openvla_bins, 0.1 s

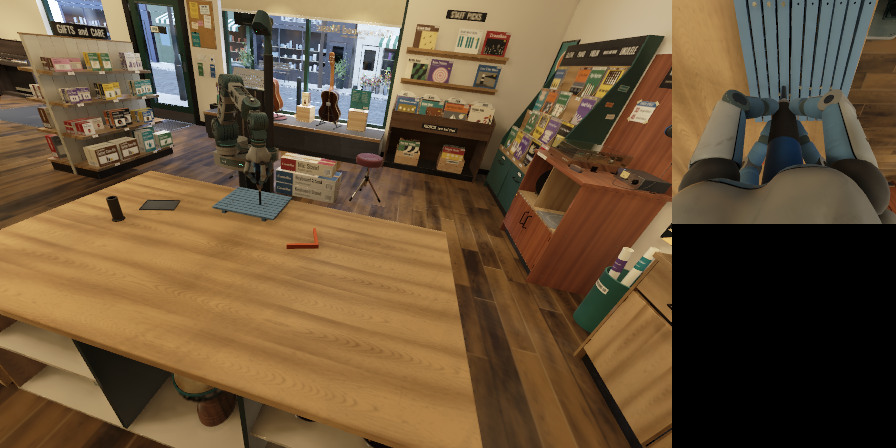R -357 -208 1305, -12 84 53, 85 -19 50, 25, tips 0 -23 156, 23 0 155, 0 22 156, -21 0 156. Base. Camera 695, 10 -85 -51

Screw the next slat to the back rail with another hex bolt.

133 129 128 128 128 128 17 128 128 128 128 128 128 128 128 128 128 128 128 128 128 128
